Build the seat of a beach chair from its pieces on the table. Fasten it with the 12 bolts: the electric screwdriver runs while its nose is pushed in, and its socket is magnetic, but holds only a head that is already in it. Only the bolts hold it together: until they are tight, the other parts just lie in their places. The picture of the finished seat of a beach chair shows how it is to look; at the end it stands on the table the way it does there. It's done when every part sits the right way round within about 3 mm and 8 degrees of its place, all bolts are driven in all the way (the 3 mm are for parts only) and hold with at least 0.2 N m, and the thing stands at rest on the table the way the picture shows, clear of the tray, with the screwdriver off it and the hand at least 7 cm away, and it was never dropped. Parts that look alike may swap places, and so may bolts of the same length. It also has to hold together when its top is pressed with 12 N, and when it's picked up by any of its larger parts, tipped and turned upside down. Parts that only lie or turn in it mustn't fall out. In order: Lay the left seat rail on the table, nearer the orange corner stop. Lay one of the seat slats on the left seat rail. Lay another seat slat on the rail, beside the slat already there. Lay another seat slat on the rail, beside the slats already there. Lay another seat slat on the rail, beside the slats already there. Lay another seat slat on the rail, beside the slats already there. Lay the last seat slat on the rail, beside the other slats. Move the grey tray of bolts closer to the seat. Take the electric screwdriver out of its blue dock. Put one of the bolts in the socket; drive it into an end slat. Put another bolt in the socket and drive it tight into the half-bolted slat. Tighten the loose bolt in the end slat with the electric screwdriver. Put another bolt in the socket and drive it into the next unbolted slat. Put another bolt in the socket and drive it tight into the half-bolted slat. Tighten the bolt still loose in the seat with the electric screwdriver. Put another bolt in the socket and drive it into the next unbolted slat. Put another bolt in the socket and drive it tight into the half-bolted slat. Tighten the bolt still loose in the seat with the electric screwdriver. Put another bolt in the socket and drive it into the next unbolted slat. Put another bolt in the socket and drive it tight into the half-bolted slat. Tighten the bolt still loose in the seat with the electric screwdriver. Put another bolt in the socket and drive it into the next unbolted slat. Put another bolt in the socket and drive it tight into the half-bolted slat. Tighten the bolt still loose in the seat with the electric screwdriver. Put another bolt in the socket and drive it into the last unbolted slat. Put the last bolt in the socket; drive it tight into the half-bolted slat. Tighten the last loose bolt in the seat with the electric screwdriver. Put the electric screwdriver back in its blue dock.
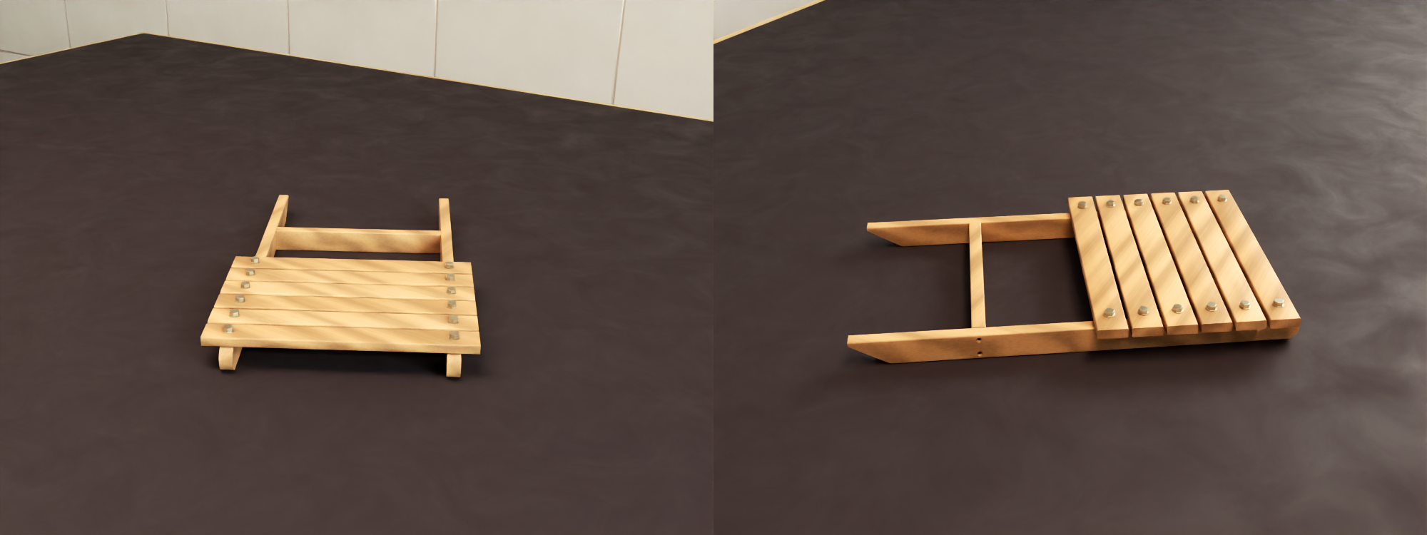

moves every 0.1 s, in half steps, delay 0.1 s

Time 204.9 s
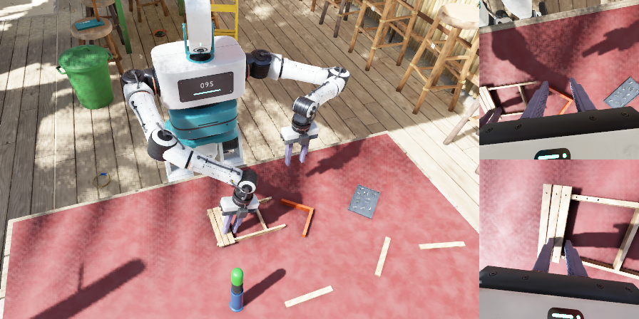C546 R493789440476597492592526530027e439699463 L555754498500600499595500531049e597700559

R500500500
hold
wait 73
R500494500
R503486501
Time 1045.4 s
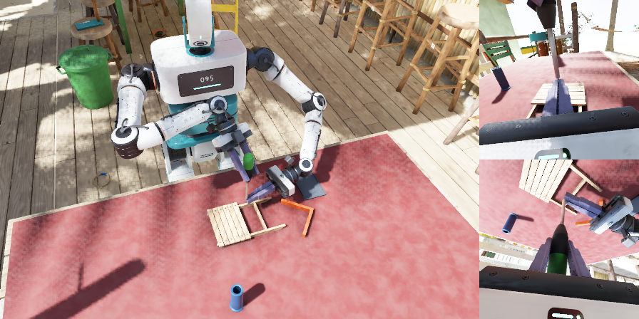C546 R513731458545576452572500569035e414690456 L509769461414514451451500587001e580735564

R503498505501466502500 L500498500500524500500e485504456
R501500506501466502500 L500500500500524500500
R501500506501468502500 L500500500500524500500
R503498505501468502500 L502498499499524498500
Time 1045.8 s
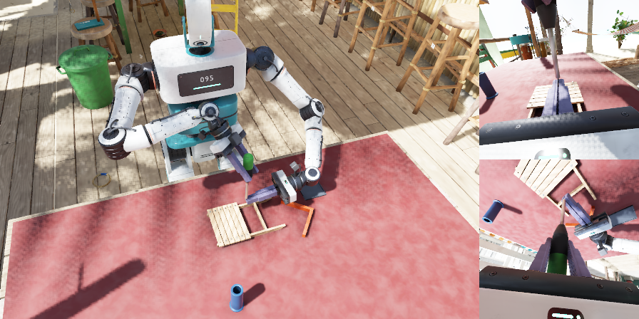C546 R513732459556576465553500585035e405691456 L509769461406514468468500595001e577736554

R501500506501468502500 L500500500500524500500
R501500506501468502500e474494503 L499500498500524500500
R499500507501468502500 L499500498500524500500e476488440
R499498507503470501500 L500500500500522500500
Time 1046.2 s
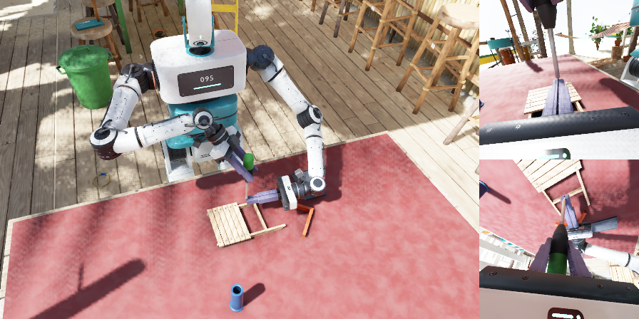C546 R514732460562576480530501595035e399691456 L509769461402514487487500599001e572734541

R500500504502478499500 L500500500500518500500
R500496504500488500500e494494501 L502496499499516498500
hold
R498500501 L500500500500502500500
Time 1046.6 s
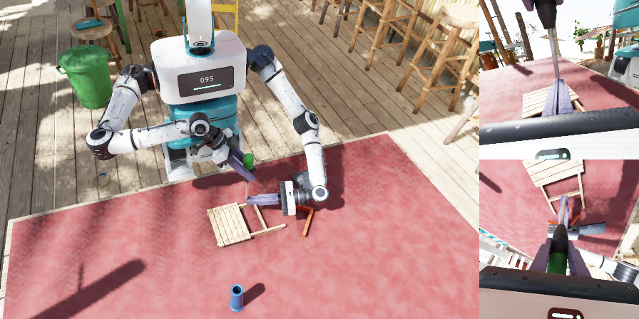C546 R514731461565576490514501599035e396691457 L509769461401514502502500600001e567731529

R498502501503500501500
hold
hold
hold
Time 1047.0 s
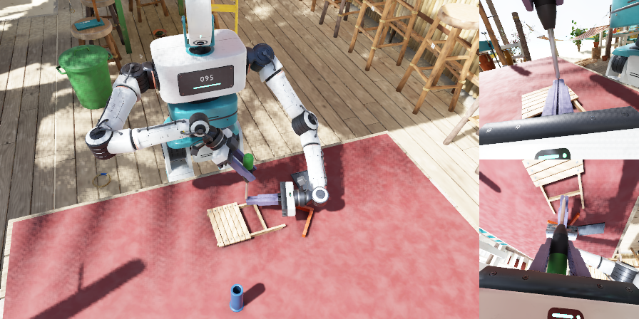C546 R514732461565576491513501599035e396691457 L509769461401514503503500600001e566731528

hold
hold
hold
hold
hold
L500500500500500500514
L500500500500500500513
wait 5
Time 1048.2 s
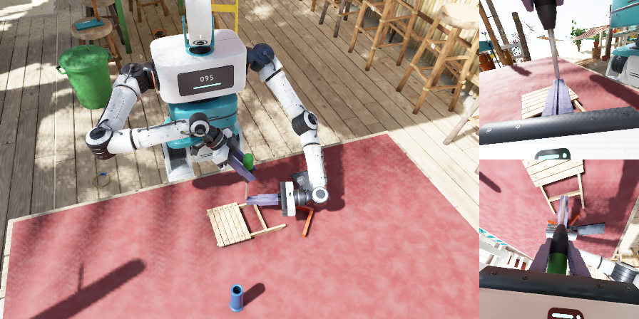C546 R514732461565576491514501599035e396691457 L509769461401514503503500600001e566731528

hold
R497498499
R488498500
R476498493
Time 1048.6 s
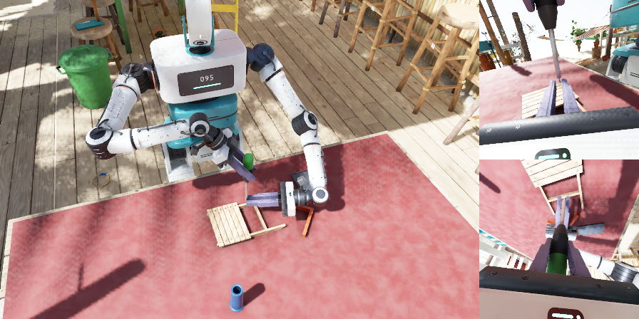C546 R514732461564576491514500599035e396691457 L509769461401514503503500600014e566731528

R462502477500506500500
R454506457501512502500 L497502499
R451512436501518502500 L495502498501498497500
R451518424500520500500 L487506493503496489496
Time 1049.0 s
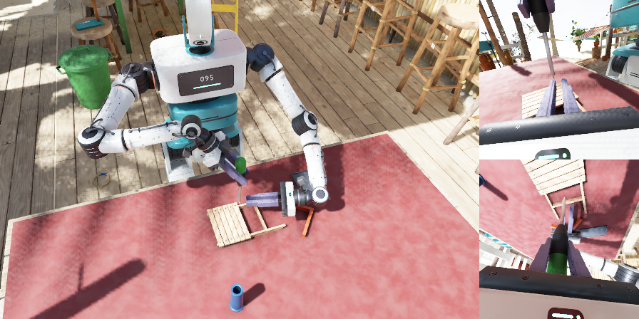C546 R506733456564576488518500598035e389692458 L509769461401514503503500600014e566731528

R454524420500516500500 L473514485504492475500
R458530423500510500500 L454522475506486460494
R460534428 L440530465508478448500
R464538438e480508509 L431534458507470442494
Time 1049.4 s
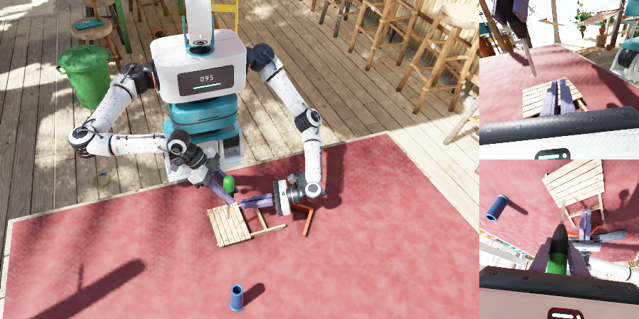C546 R497738439562576482529499596035e380695461 L503772457405532498497497600006e570729531

R471538452 L434532459504468445500
R483532468 L444532465501472456500
R491522484 L455532472500480470500
R495512496 L468532483500488484500
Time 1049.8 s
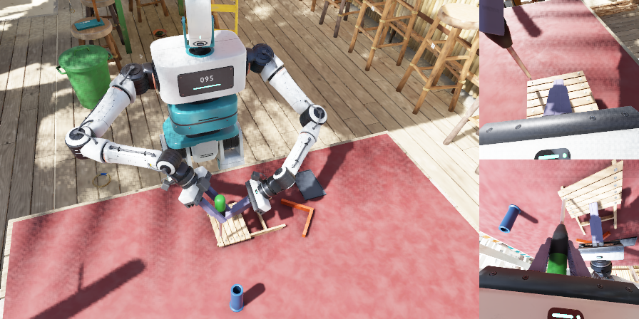C546 R491747428562576481530499596035e377697463 L489779449427566482474498597000e573722526

R497504499 L482530492499494494500
L492528498
R501498502 L498522501
L502518504
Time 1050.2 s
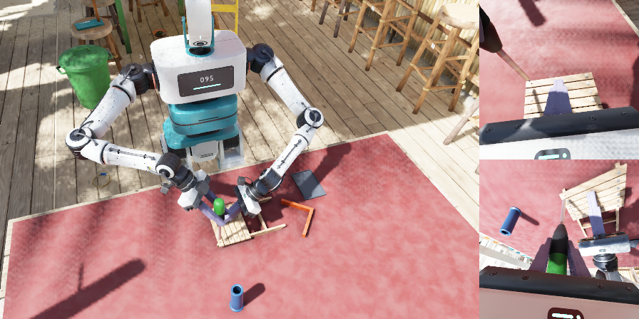C546 R490749427562576481530500595035e377698463 L483785446433571478468500595000e569723523

L502520504
L503522505e499500498
hold
hold
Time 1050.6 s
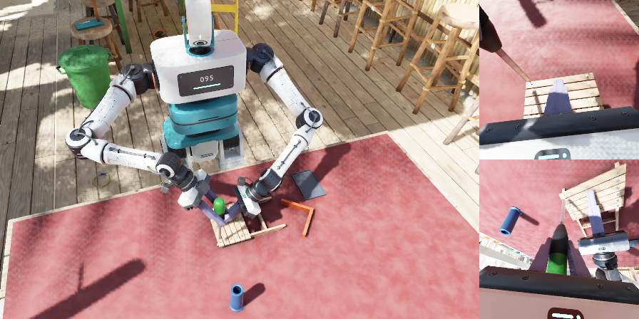C546 R490749427562576481530500595035e377698463 L483785446432570477468501595000e569723523

hold
L506522506504500495500
hold
hold
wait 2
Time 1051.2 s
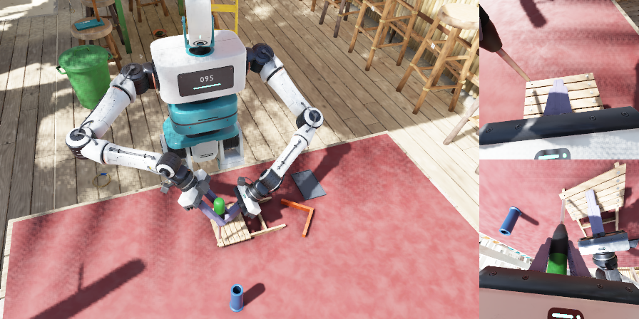C546 R490749427562576481530500595035e377698463 L483785446432570477468501595000e569723523

hold
hold
hold
hold
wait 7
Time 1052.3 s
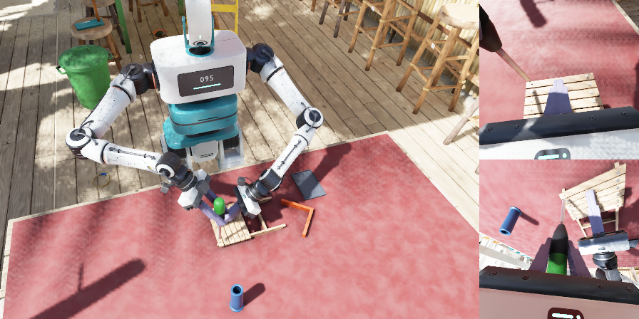C546 R490748427562576481530500595035e377698463 L483785446432570477468501595000e569723523

hold
hold
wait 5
R499504498
R501508497
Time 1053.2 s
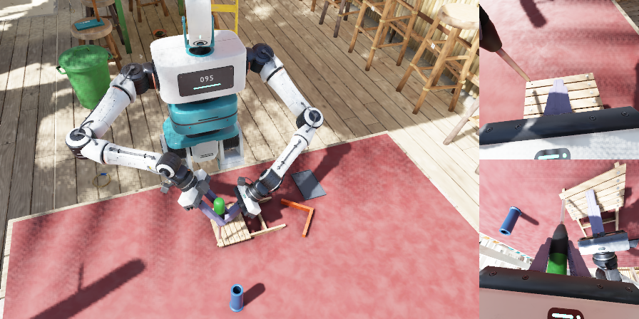C546 R490748427562576481530500595035e377698463 L483785446432570477468501595000e569723523

R501512497
R502512499
R500508500
R499504498
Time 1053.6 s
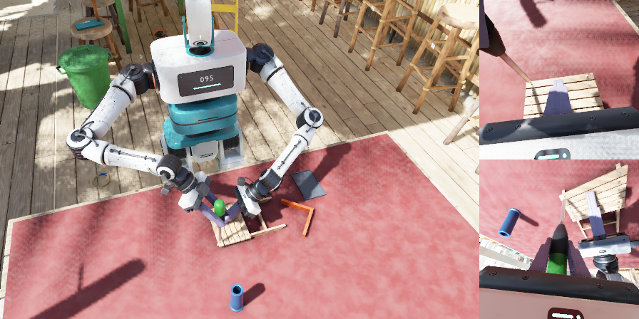C546 R491751427562576481530500595035e377699463 L483785446432570477468501595000e569723523

R499504498
hold
R500502500
R502502499
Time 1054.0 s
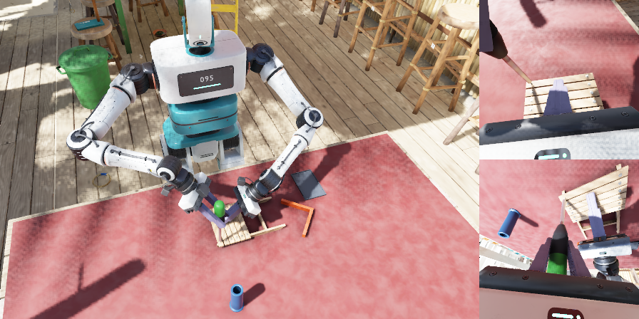C546 R491752427562576481530500595035e377700463 L483785446432570477468501595000e569723523

hold
R499500498
hold
hold
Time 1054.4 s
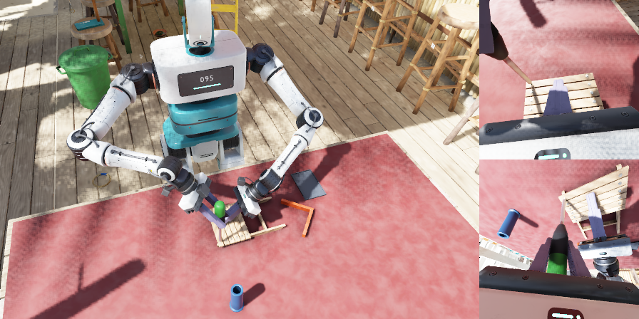C546 R491752427562576481530500595035e377700463 L483785446432570477468501595000e569723523

hold
hold
hold
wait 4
R502500499
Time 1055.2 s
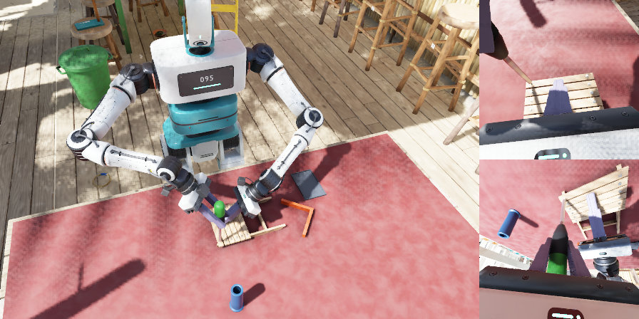C546 R491752427562576481530500595035e377700463 L483785446432570477468501595000e569723523

R502502499
R502504499
R500504500
R500504500
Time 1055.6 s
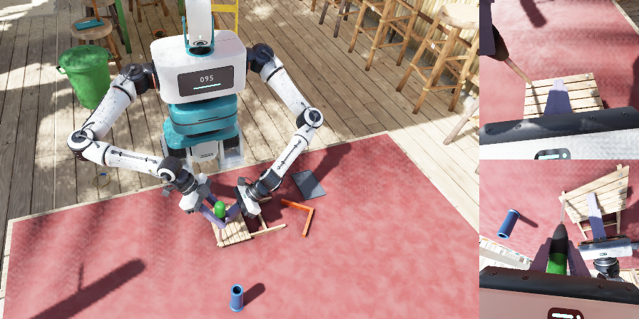C546 R491753427562576481530500595035e378700463 L483785446432570477468501595000e569723523

R500504500
hold
R500502500
hold
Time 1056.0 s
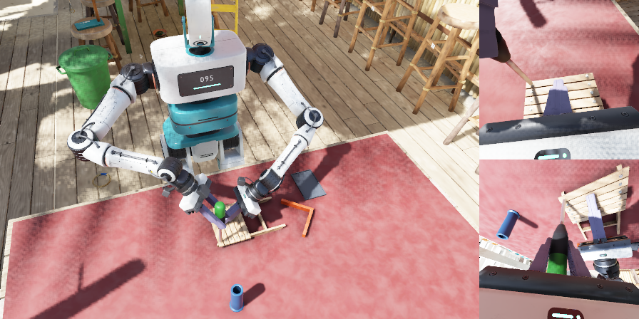C546 R491754427562576481530500595035e377700463 L483785446432570477468501595000e569723523

hold
hold
hold
hold
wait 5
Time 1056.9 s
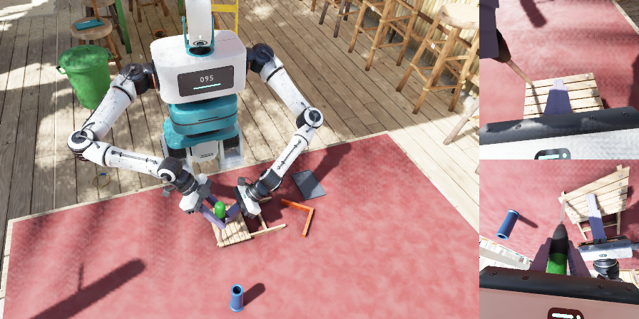C546 R491754427562576481530500595035e377701463 L483785446432570477468501595000e569723523

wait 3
R501502497
R501506497
hold
R500508500
R499510498
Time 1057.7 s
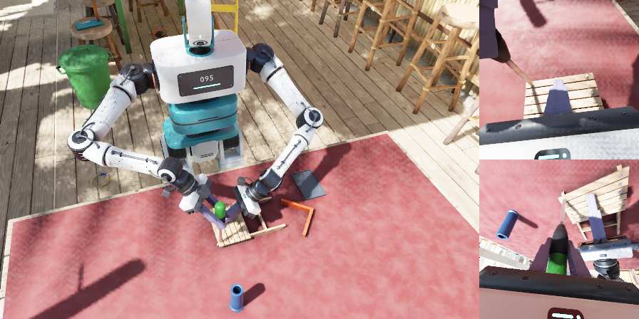C546 R491754427562576481530500595035e378701463 L483785446432570476468501595000e569723523

hold
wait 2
R499510498
hold
hold
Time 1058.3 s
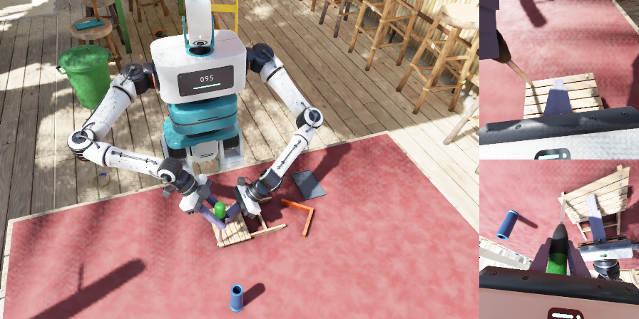C546 R491754427562576481530500595035e378701463 L483785446432570476468501595000e569723523

R501510497
hold
hold
R499510498
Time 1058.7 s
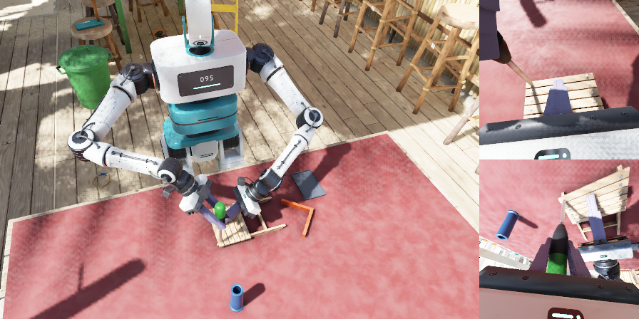C546 R491754427562576481530500595035e378701463 L483785446432570476468501595000e569723523

R499512498
hold
hold
R501512497
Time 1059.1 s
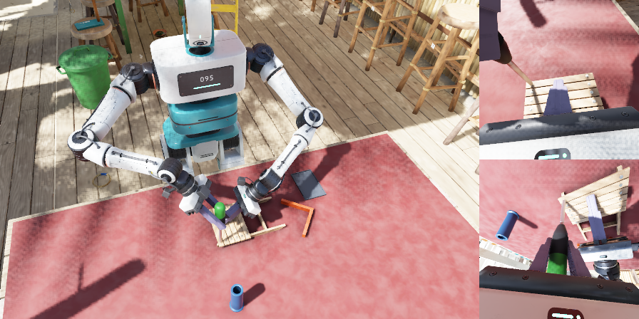C546 R491754427562576481530500595035e378701463 L483785446432570476468501595000e569723523

hold
hold
R499512498
hold
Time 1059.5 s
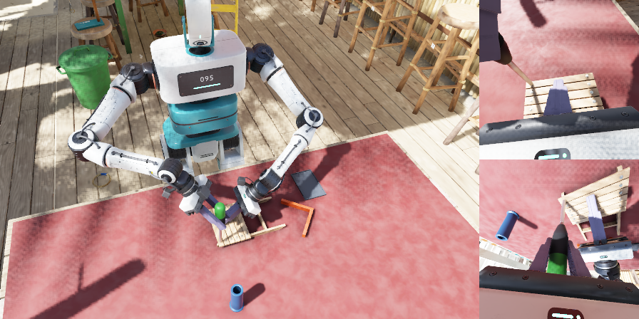C546 R491755427562576481530500595035e378701463 L483785446432570476468501595000e569723523

hold
R501512497
hold
R501512497
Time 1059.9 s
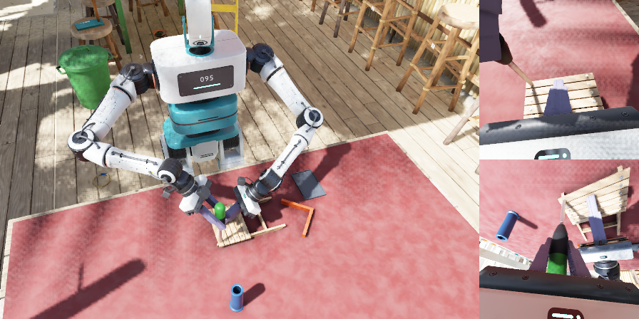C546 R491755427562576481530500595035e378701463 L483785446432570476468501595000e569723523

hold
R499512498
hold
hold
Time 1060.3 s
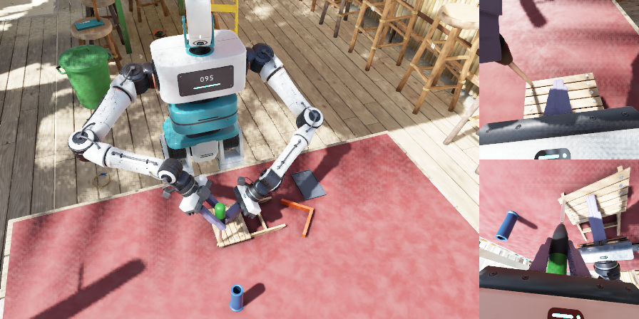C546 R491755427562576481530500596035e378701463 L483785446432570476468501595000e569723523

R501512497
hold
hold
hold
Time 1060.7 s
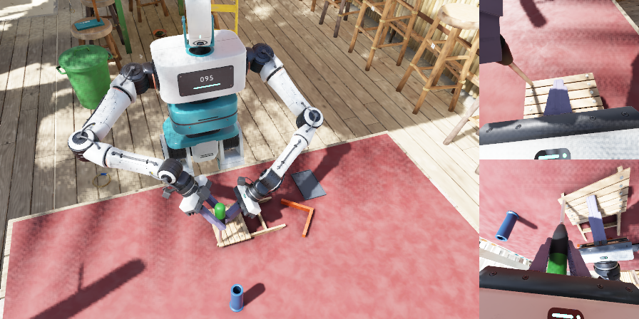C546 R491755427562576481530500595035e378701463 L483785446432570476468501595000e569723523

hold
hold
hold
hold
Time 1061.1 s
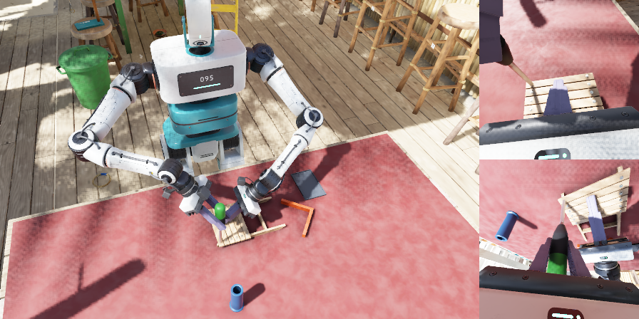C546 R491755427562576481530500596035e378701463 L483785446432570476468501595000e569723523

hold
hold
hold
hold
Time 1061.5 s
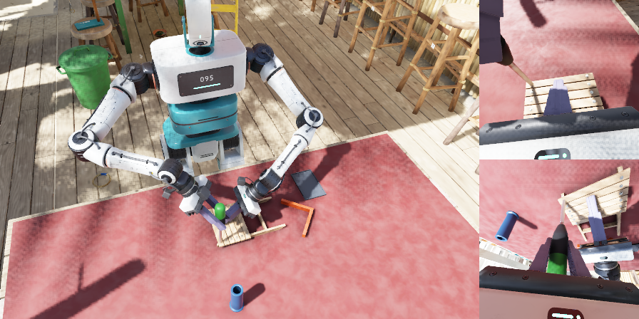C546 R491755427562576481530500595035e378701463 L483785446432570476468501595000e569723523

hold
hold
hold
hold
